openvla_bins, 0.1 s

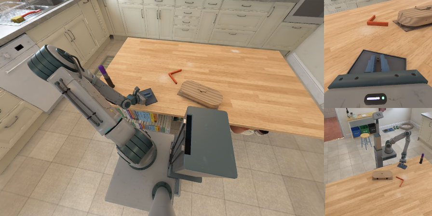R -95 -103 831, 63 -31 71, 71 59 -37, 14. Base. Head -80 58. Camera 668, 0 -53 -85

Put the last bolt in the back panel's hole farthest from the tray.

128 128 128 128 128 128 34 128 128 128 128 128
